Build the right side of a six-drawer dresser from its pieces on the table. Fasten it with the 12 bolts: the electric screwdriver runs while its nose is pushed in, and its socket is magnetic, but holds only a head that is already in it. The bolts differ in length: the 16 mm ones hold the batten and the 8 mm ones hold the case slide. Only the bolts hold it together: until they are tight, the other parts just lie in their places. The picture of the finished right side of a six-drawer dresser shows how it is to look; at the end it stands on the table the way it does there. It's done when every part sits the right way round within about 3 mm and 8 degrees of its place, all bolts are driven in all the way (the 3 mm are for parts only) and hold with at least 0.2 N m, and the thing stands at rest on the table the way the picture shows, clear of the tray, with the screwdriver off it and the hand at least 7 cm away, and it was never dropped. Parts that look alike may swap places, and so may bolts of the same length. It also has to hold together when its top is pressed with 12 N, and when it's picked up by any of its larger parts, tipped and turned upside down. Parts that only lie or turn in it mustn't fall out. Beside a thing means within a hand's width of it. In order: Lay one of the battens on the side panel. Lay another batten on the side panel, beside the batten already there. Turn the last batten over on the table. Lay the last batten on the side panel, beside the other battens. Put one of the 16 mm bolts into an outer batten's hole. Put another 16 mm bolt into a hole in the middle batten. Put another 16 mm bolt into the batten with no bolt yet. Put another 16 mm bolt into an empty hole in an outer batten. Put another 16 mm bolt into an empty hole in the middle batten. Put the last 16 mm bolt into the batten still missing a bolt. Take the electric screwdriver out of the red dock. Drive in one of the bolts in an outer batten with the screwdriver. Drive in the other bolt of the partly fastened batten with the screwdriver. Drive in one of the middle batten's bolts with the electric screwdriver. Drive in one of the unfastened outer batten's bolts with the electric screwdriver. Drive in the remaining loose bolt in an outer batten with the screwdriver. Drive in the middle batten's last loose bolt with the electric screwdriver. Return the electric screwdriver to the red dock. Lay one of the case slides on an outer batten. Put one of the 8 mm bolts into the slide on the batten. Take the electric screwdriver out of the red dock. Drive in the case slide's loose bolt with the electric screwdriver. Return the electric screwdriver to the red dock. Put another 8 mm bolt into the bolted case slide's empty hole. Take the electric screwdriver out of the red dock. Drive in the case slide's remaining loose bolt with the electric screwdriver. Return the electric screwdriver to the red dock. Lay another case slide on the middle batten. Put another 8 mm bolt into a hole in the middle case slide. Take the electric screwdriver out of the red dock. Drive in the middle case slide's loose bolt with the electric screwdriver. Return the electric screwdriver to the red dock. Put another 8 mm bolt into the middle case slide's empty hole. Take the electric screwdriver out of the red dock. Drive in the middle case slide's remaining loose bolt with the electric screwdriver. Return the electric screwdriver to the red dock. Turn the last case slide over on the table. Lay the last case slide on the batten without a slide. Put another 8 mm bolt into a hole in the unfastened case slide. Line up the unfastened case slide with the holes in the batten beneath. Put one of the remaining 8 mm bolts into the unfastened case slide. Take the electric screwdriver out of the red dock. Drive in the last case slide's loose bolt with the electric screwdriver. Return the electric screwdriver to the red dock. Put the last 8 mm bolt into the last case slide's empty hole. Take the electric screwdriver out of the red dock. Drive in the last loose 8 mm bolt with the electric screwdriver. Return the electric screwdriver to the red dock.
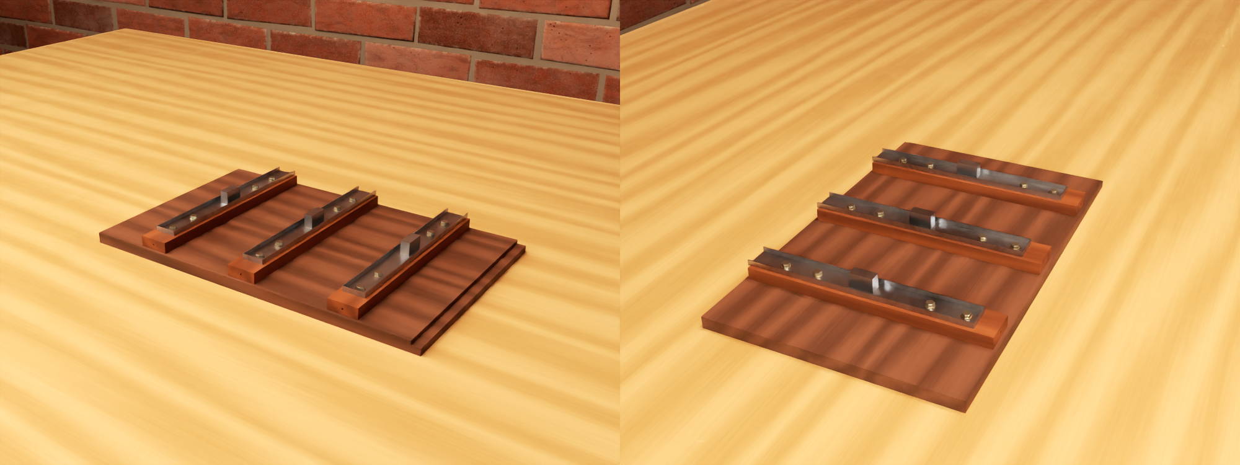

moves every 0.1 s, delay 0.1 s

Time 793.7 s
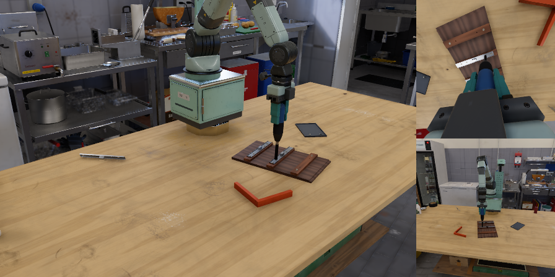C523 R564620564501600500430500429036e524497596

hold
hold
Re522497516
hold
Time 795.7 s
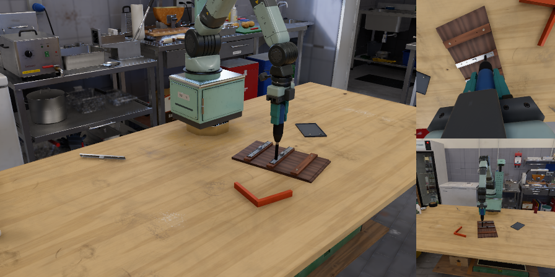C523 R564620563501600500430501429036e530497599

hold
hold
R499503500
hold
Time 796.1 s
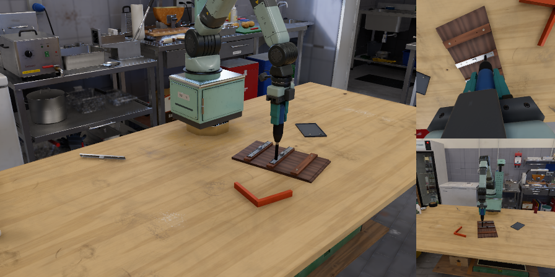C523 R564620564501600499430500429036e530497599

hold
hold
hold
R499503500
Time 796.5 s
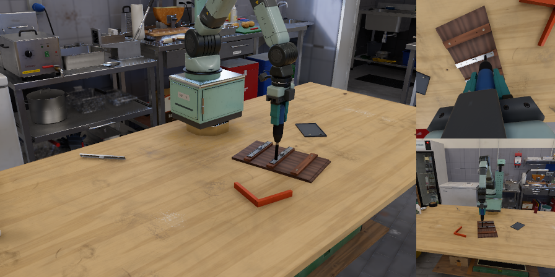C523 R564621564501600500430501429036e530497599

hold
hold
R499503501
hold
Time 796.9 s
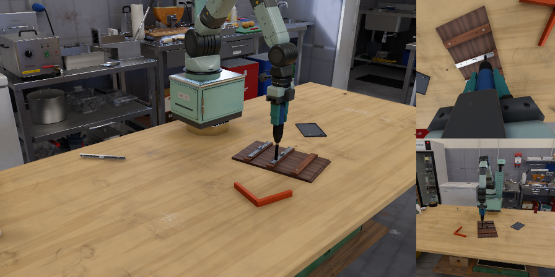C523 R564621563501600500430501429036e530497599

hold
R499503500
hold
hold
